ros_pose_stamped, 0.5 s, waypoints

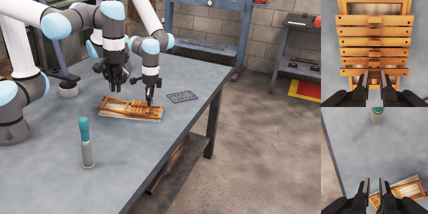R 498 -263 281, -2 0 -100, -99 13 2, 16. L 490 25 76, 0 0 -100, -34 94 0, 17. Camera 1077 -1069 772, -38 78 -51, 89 45 3
right_pose: {position: {x: 0.4980, y: -0.2627, z: 0.2812}, orientation: {x: 0.660, y: -0.751, z: -0.006, w: 0.009}}
right_gripper: {position: 0.0160}
left_pose: {position: {x: 0.4904, y: 0.0249, z: 0.0757}, orientation: {x: 0.171, y: -0.985, z: 0.001, w: 0.001}}
left_gripper: {position: 0.0166}

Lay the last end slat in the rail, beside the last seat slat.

right_pose: {position: {x: 0.4979, y: -0.2627, z: 0.2812}, orientation: {x: 0.660, y: -0.751, z: -0.006, w: 0.009}}
right_gripper: {position: 0.0155}
left_pose: {position: {x: 0.4897, y: 0.0247, z: 0.0669}, orientation: {x: 0.167, y: -0.986, z: -0.003, w: 0.001}}
left_gripper: {position: 0.0000}
